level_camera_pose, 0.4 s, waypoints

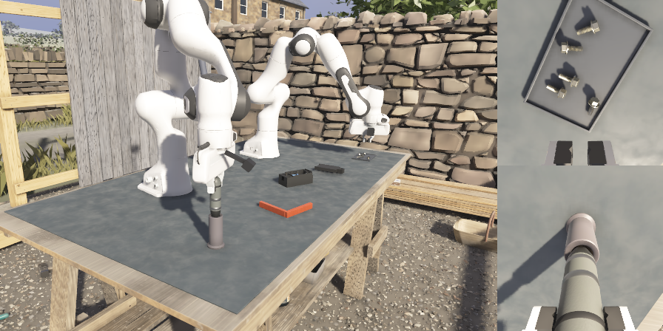R -84 316 944, 0 100 -1, -30 -1 -95, 31. L 630 384 1940, 1 98 21, 100 1 -6, 10. Camera 490, 0 27 96, 100 -2 0
R479579486500600499470499405031 L657596735501598521600501494010

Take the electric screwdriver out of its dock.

R479565486500600500470499405000
